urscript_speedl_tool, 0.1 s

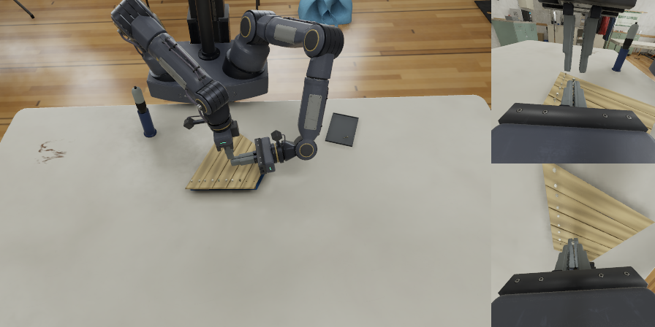R -80 880 765, 14 99 1, -9 1 100, 14. L -68 924 766, -98 15 -9, -9 0 100, 2. Base. Camera 1011, -3 77 63, 100 4 0

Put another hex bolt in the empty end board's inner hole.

speedl(in_tool([0.001, 0.002, 0.029, 0.00, 0.00, 0.00]), a=5) # right
rq_move(223) # right
speedl(in_tool([0.000, 0.000, 0.000, 0.00, 0.00, 0.00]), a=5) # left
rq_move(255) # left
set_base([0.000, 0.000, 0.00])
